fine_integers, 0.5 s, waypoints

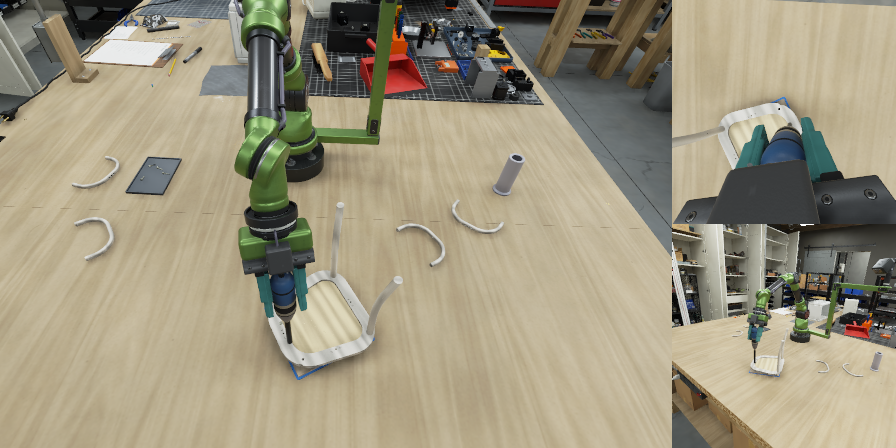R 554 46 175, 37 10 -92, 26 -96 0, 38. Camera 835 110 656, -68 1 -73, -2 100 3
55355,4645,17514,-30019,-4015,-5956,3810

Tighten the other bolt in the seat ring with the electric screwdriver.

55221,4616,16710,-30065,-4013,-5907,2892
